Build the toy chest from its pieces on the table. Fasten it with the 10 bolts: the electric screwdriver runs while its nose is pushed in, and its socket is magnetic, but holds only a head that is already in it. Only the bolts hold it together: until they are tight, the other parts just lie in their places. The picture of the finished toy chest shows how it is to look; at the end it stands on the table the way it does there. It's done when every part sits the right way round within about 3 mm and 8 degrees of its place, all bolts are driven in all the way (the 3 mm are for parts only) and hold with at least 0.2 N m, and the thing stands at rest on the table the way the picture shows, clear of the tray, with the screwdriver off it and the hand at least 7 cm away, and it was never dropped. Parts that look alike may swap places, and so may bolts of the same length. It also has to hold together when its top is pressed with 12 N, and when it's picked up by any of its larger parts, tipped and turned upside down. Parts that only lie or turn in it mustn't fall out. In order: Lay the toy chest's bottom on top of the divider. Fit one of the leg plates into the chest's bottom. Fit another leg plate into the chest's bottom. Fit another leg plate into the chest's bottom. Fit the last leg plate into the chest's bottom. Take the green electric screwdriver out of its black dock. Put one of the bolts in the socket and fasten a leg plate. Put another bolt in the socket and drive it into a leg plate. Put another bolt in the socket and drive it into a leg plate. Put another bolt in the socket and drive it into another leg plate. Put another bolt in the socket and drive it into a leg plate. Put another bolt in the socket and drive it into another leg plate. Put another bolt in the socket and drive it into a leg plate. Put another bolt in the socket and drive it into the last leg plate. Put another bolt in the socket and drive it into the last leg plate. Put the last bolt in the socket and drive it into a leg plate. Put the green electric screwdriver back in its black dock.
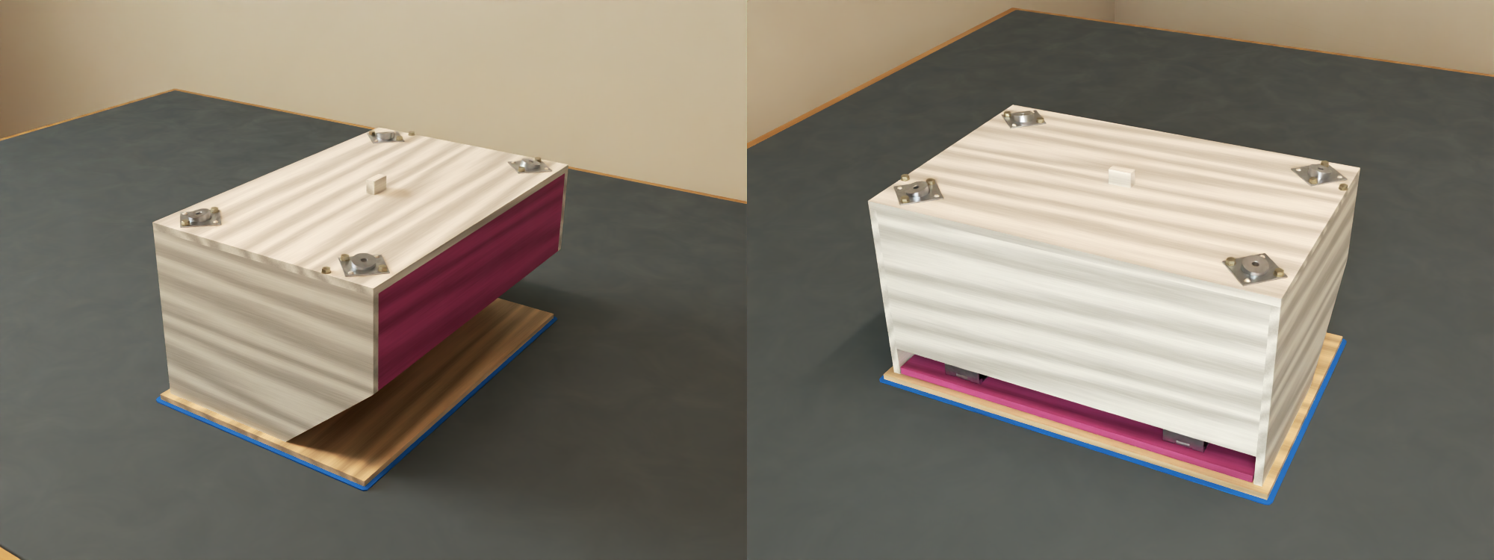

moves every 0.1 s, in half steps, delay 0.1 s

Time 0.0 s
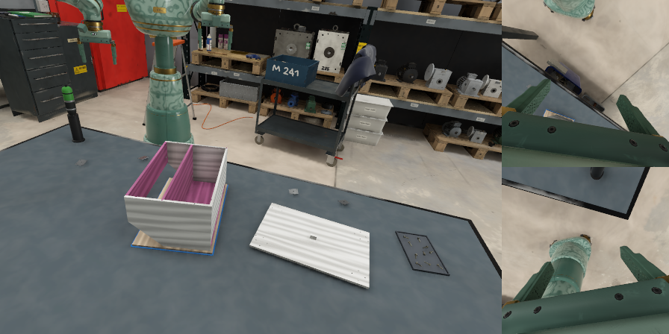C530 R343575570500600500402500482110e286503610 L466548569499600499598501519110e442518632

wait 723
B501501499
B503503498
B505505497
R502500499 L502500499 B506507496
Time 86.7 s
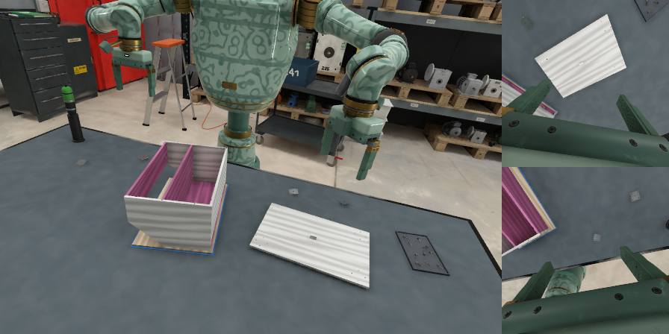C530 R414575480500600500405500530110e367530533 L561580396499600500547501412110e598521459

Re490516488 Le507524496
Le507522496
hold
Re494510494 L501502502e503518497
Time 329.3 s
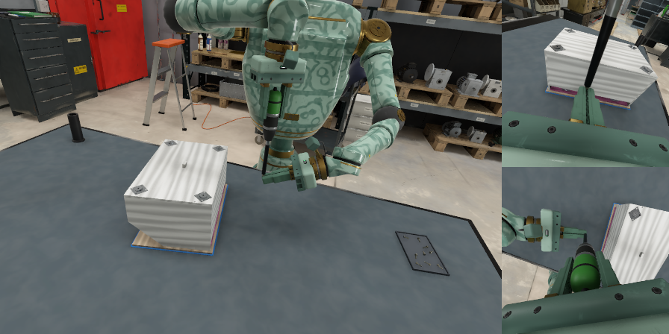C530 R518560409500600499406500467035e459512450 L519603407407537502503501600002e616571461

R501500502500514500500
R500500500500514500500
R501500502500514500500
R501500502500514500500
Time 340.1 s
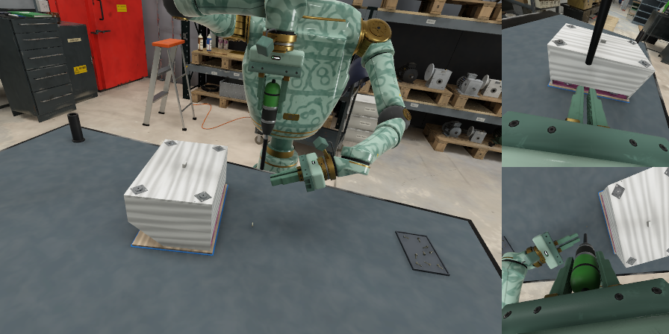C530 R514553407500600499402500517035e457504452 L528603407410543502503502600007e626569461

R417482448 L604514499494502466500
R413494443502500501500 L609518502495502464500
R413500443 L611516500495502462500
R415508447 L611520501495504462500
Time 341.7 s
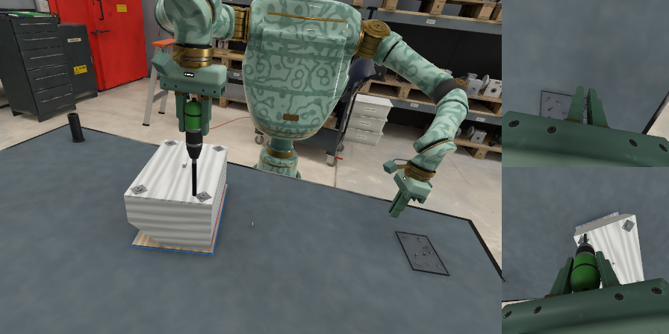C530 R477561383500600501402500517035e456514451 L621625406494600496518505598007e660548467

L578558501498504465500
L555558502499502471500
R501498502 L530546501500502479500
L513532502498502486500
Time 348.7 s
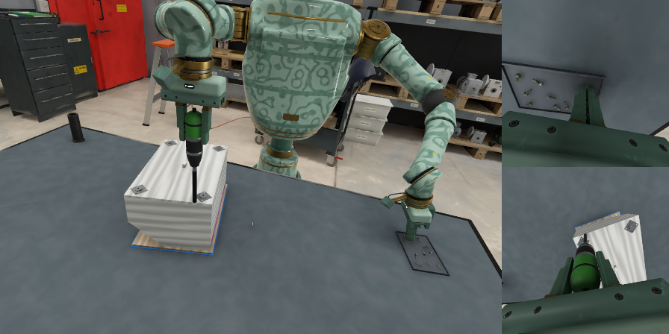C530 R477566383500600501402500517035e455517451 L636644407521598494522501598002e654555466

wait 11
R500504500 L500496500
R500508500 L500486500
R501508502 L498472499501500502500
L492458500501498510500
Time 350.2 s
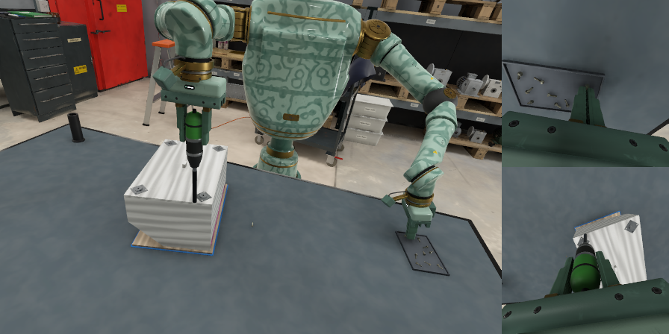C530 R478567383500600500402500517035e455517451 L636641406521598494522501598002e655554466

L479446500501498518500e527468506
L458432500502498527500
R500502500 L434428502502496533500
R498496499 L411432502503496537500
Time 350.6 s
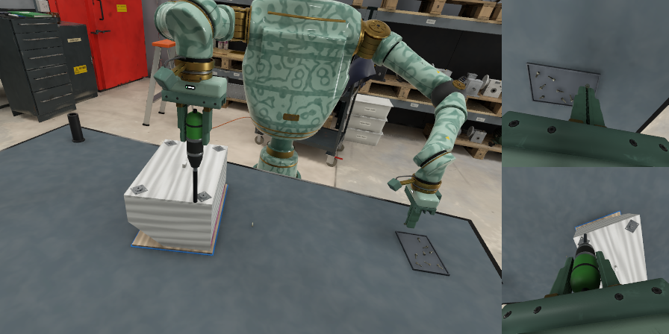C530 R478567383499600501402499517035e455517451 L628628407503600495519504598002e661547468

R500486500 L398440502503496537500
R500478500 L389448499503496539500
R500464500 L385456500503496539500
R501454502 L382462503503496539500
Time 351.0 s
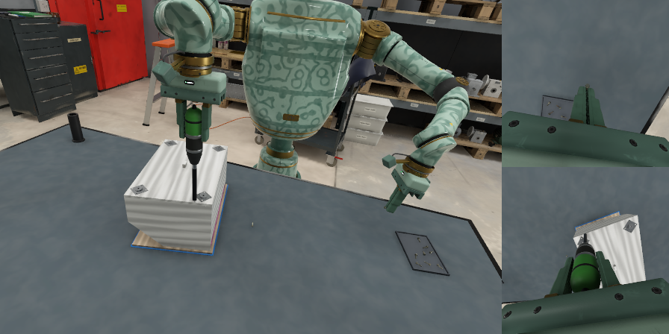C530 R477562383500600501402500517035e456515451 L602616406473596497514507599002e659547466

R501456502 L382466503503496539500
R501468502 L382472505503496539500
R501482502 L384474504503496539500
R501488502 L382476503505496538500
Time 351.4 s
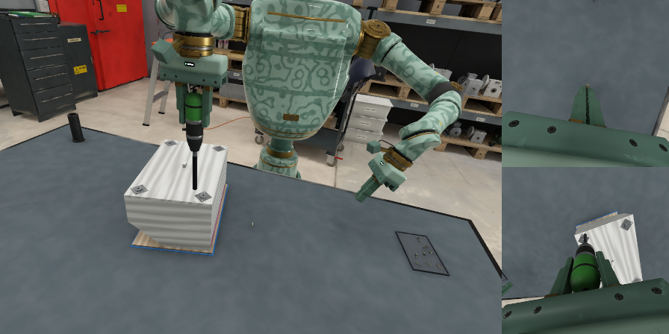C530 R478556383500600501402500517035e457511451 L580611407451587499510507599002e653551463

L379478501505496538500
L379480501503496539500
L382482503503498537500
R501496502 L384484502505498536500
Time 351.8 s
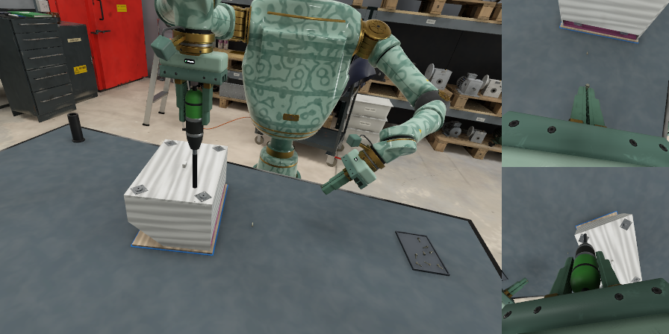C530 R478556383500600501402500517035e457511451 L552606407427569501506505600002e642558460

L384484502505496538500
L384488502505496538500
R499496502 L390490502505498536500
R499494502 L403492503504498532500
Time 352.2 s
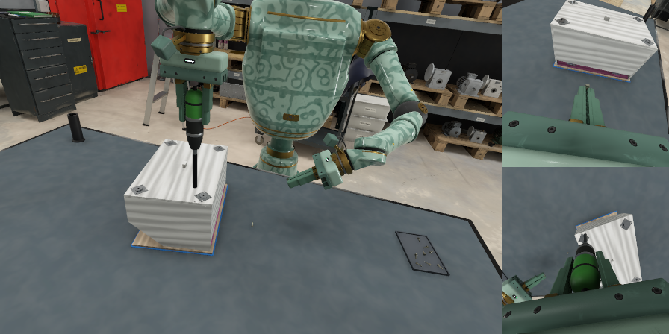C530 R478556383500600501402500517035e457511451 L531604407413550503504502600002e627567459

L425494502503498524500
L452496500503498516500
L473498502500498508500
hold
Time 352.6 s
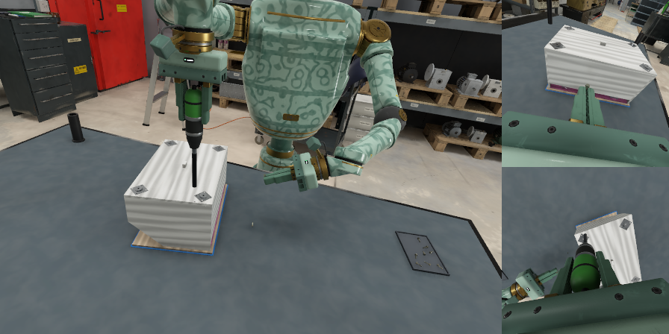C530 R477555383500600501402500517035e457511451 L519603407407538503503500600002e617572460

hold
hold
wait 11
R501498502
R501502502
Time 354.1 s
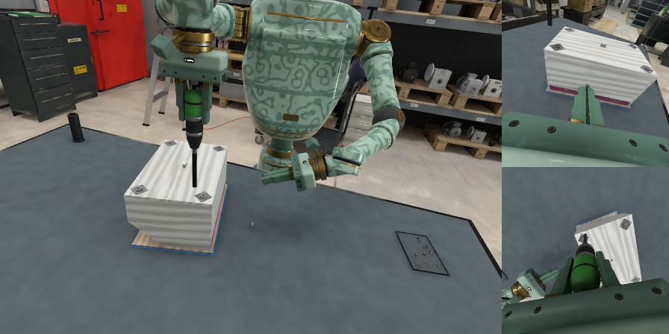C530 R477556383500600501402500517035e457511451 L519603408407538502503501600002e617572461

R500508500
R500516500
R501520502
R501522502
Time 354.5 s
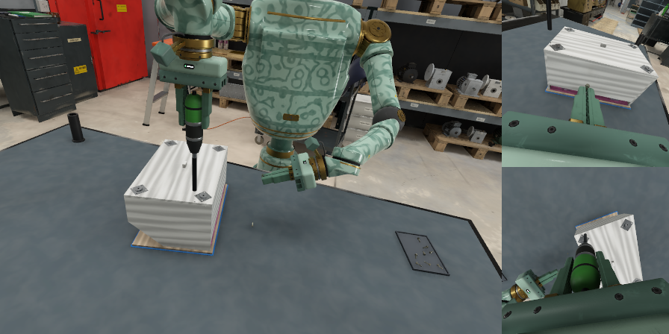C530 R478559383500600501402500517035e456513451 L519603407407538502503501600002e617572461

R501524502
R501522502
R501520502
R501516502
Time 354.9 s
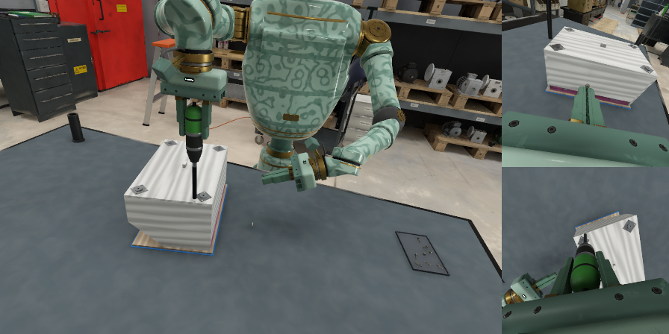C530 R477565383500600501402500517035e456516451 L519603408407538502503501600002e617572461

R501512502
R501508502
R501508502
hold
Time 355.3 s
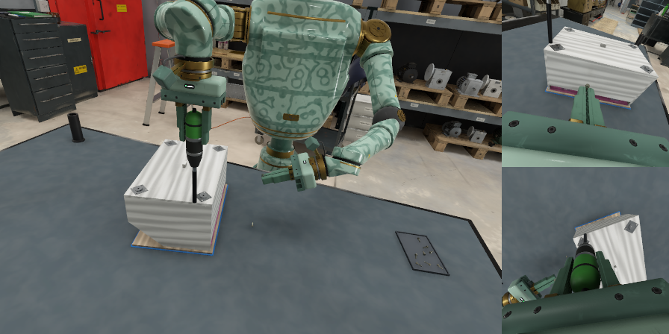C530 R478567383500600500402500517035e455517451 L519603408407538502503501600002e617572461

hold
hold
hold
hold
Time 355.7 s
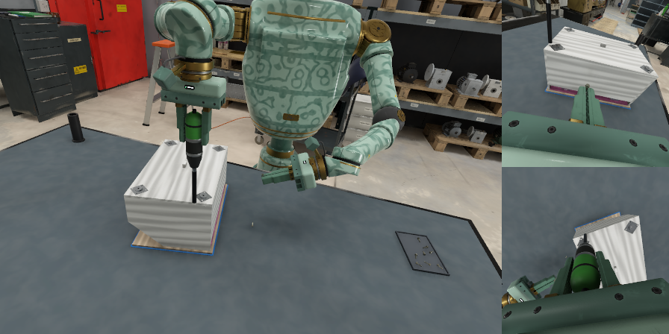C530 R477567383499600500402499517035e455517451 L519603408407538502503501600002e617572461

hold
hold
R500506500
hold
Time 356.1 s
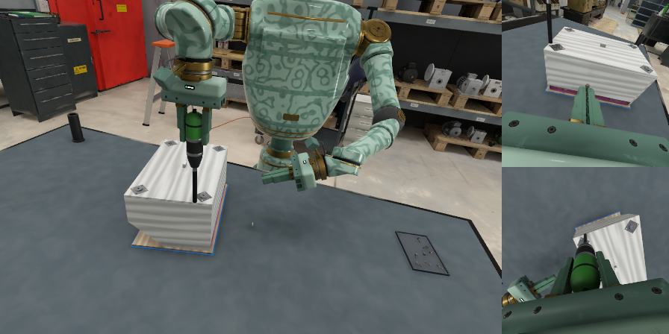C530 R477567383500600501402500517035e455517451 L519603408407538502503501600002e617572461

hold
hold
hold
hold
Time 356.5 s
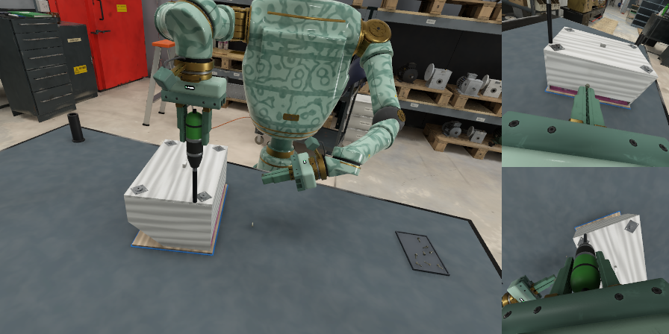C530 R477567383500600501402500517035e455517451 L519603408407538502503501600002e617572461

hold
hold
hold
hold
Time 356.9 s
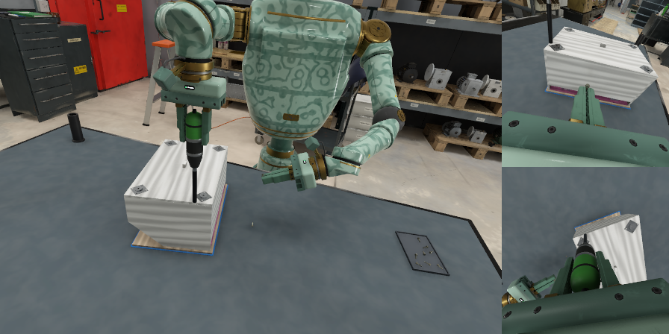C530 R477567383500600501402500517035e455517451 L519603408407538502503501600002e617572461

hold
R500498500
R500492500
R500484500
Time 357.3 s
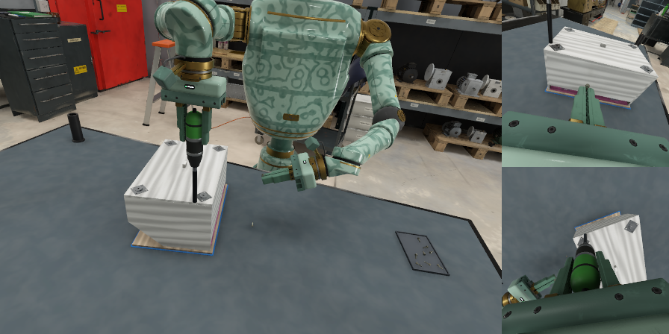C530 R477566383500600501402500517035e456517451 L519603408407538502503501600002e617572461

R501472502
R501458504
R501452504
R501458502
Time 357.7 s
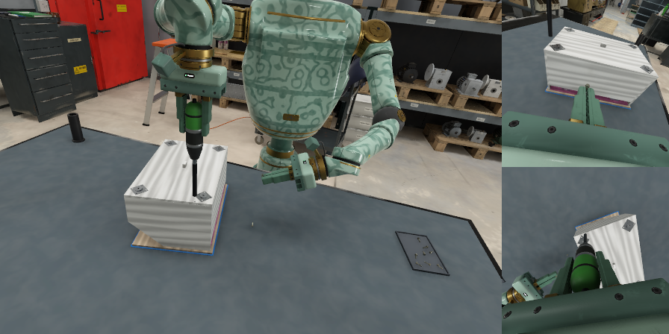C530 R478559383500600501402500517035e456513451 L519603408407538502503501600002e617572461

R500470500
R500482500
hold
hold
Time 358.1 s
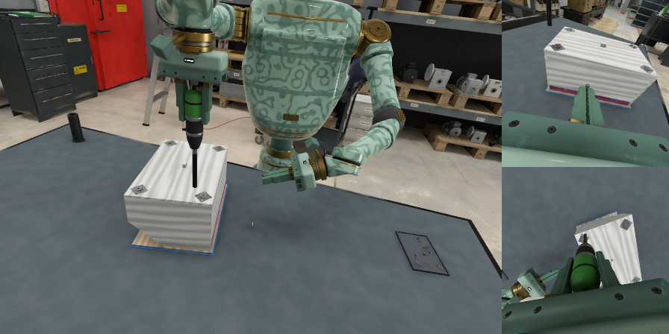C530 R478555383500600501402500517035e457511451 L519603408407538502503501600002e617572461

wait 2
R499500502
R499506502
R501512502
R502518501
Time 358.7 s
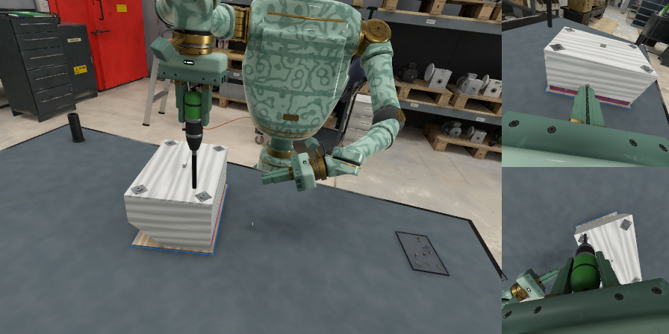C530 R477557383500600501402500517035e456512451 L519603408407538502503501600002e617572461

R501522502
R501524502
R501522502
R501520502
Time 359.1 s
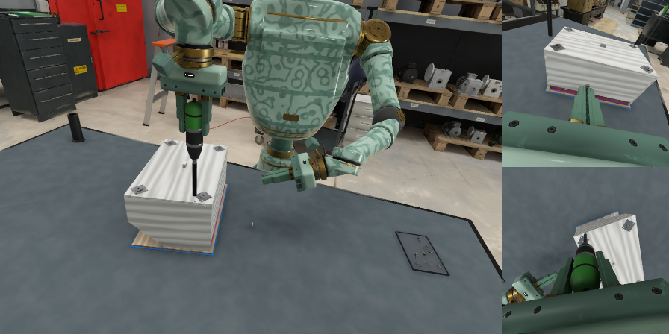C530 R478563383500600501402500517035e456515451 L519603408407538502503501600002e617572461

R501518502
R501514502
R501510502
R501508502
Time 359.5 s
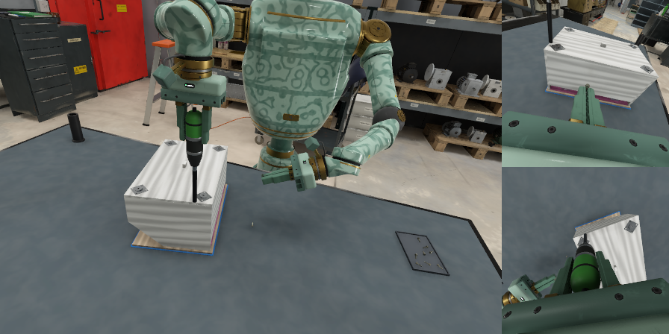C530 R477566383500600501402500517035e455517451 L519603408407538502503501600002e617572461

R501508502
hold
hold
hold
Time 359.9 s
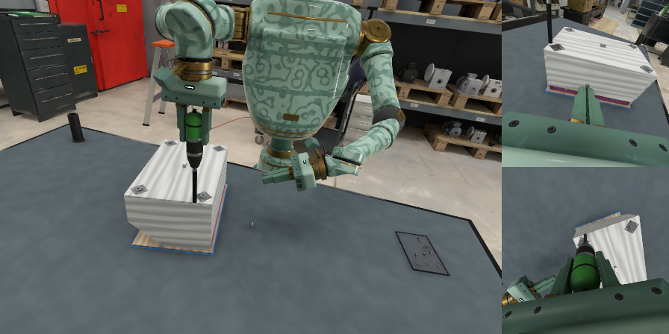C530 R477567383500600500402500517035e455517451 L519603408407538502503501600002e617572461

hold
hold
hold
hold
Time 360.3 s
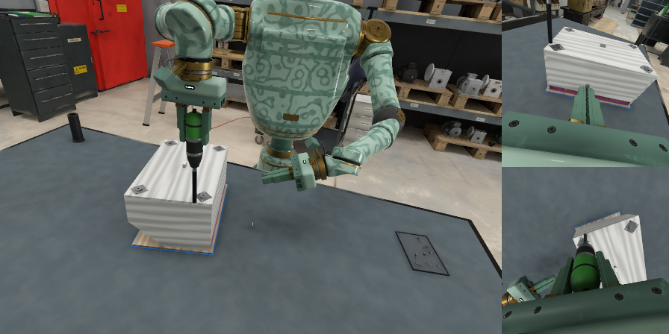C530 R477567383500600501402500517035e455517451 L519603408407538502503501600002e617572461

hold
R501506502
hold
hold
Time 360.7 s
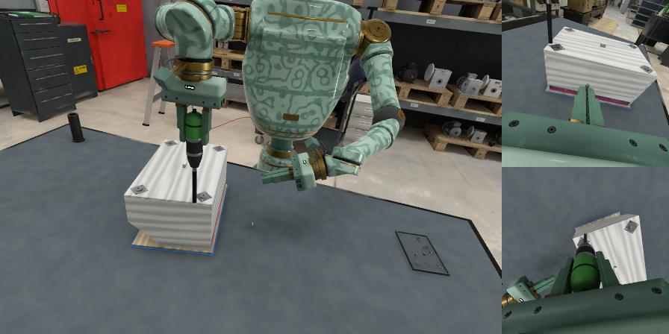C530 R478567383500600500401500517034e455518451 L519603408407538502503501600002e617572461

hold
hold
hold
hold
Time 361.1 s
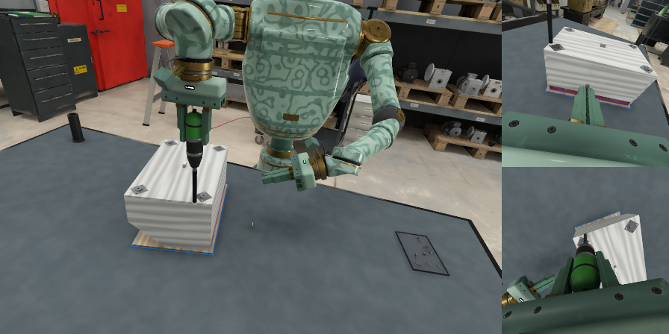C530 R477567383500600501402500517034e455517451 L519603408407538502503501600002e617572461

hold
hold
R500502500
R500496500
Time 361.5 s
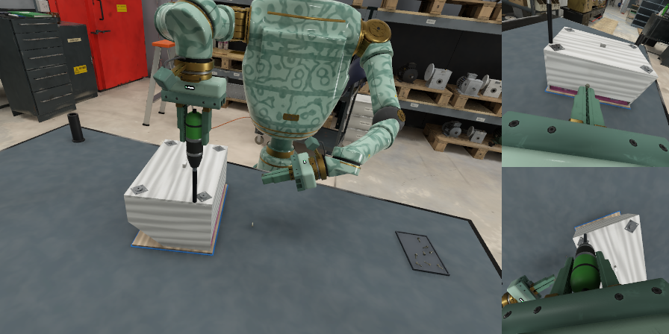C530 R478567383500600501402500517034e455517451 L519603408407538502503501600002e617572461

R500488500
R500480500
R501466502
R501454502
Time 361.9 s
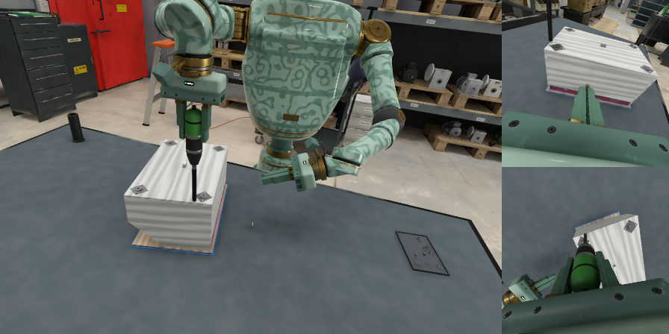C530 R477563383500600501402500517034e455515451 L519603407407538502503501600002e617572461

R502452501
R502462501
R501476502
hold
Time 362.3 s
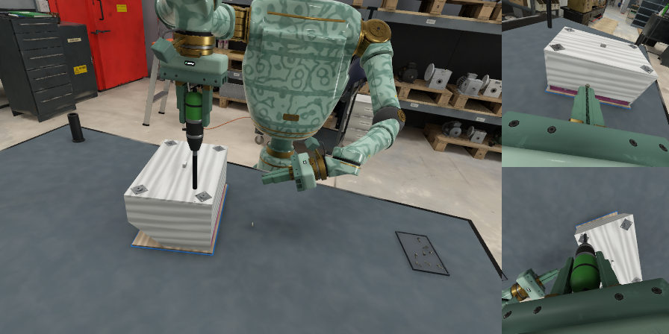C530 R478556383500600501402500517034e457512451 L519603407407538502503501600002e617572461

hold
hold
hold
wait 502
R506494506
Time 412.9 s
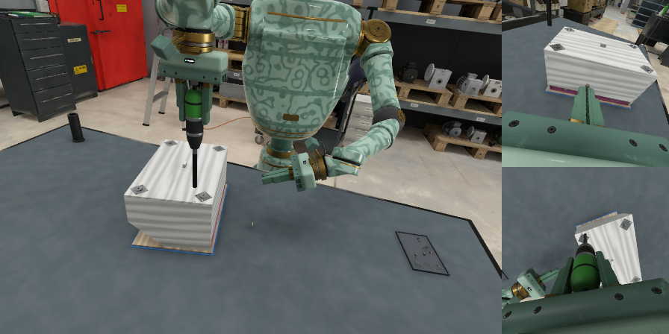C530 R478556383500600501402500517034e457511451 L519603408407538502503501600002e617572461

R516492512
R534488523500502500500
R555484536500504500500
R572480549500504500500e490476507
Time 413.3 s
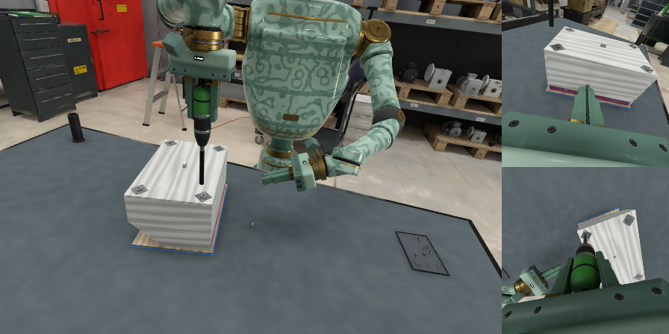C530 R486554389499600500402499519034e455510452 L519603408407538502503501600002e617572461

R584480556499504498500
R589482558501506498500
R592486560501506498500
R589494558
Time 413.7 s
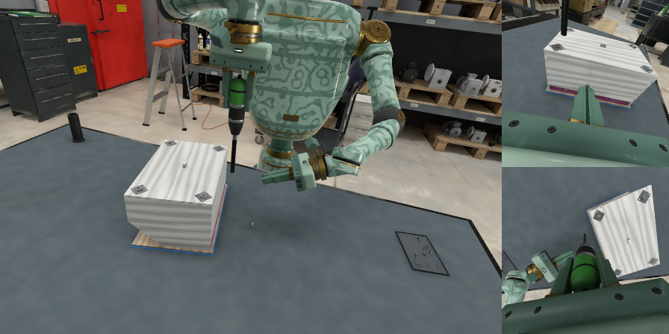C530 R502551399500600500403500522034e455505452 L519603408407538502503501600002e617572460

R583502554500504500500
R565512541
R542524527502504499500
R521524514501502498500
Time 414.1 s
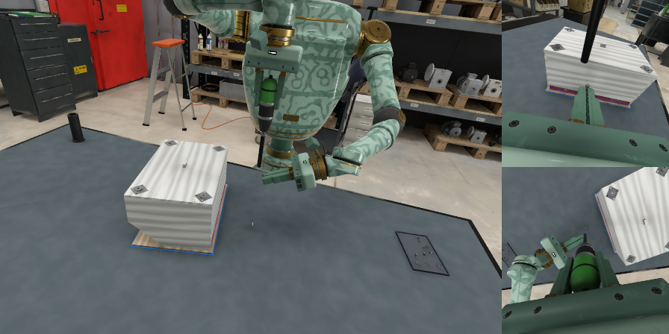C530 R516554408500600500403500525034e459504451 L519603408407538502503501600002e617572460

R507516504
R501508502
R501504502
R501502502
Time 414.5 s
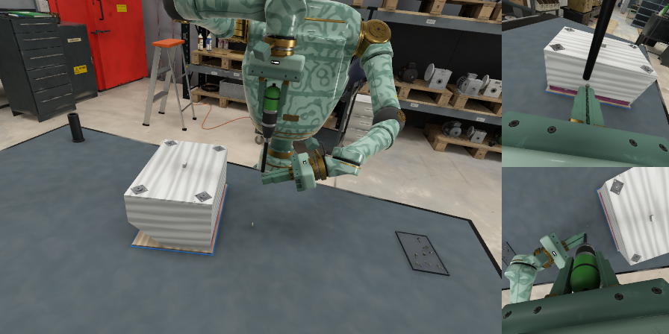C530 R517557408501600500403501525034e459506451 L519603408407538502503501600002e617572460

R501502502
hold
hold
hold
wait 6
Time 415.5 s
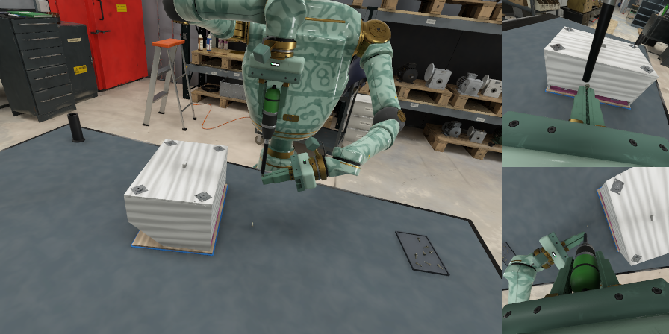C530 R517558408501600500403501525034e459506451 L519603408407538502503501600002e617572460

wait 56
R501498504
R502500508
R502502508
R502504506
R501504504
